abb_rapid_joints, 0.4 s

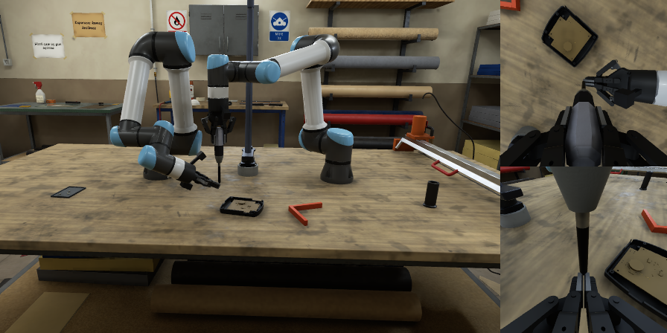R joints -2 13 133 104 43 39, 354 -118 827, -43 76 -49, 87 49 0, 2. L joints 49 12 92 104 91 75, 340 -96 1006, 1 0 -100, 45 -89 1, 32. Camera 1589 67 1260, -96 -3 -28, -4 100 1
T_ROB_R: MoveAbsJ [-1.9,13.4,132.7,103.6,42.8,38.7], vmax, fine, tool0;
T_ROB_R: g_MoveTo 1.5;
T_ROB_L: MoveAbsJ [48.6,12.1,91.7,104.4,90.7,75.1], vmax, fine, tool0;
T_ROB_L: g_MoveTo 31.5;

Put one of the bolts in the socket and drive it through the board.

T_ROB_R: g_MoveTo 0.0;
T_ROB_L: MoveAbsJ [48.9,12.4,91.4,104.0,91.1,90.9], vmax, fine, tool0;
T_ROB_L: g_MoveTo 21.8;
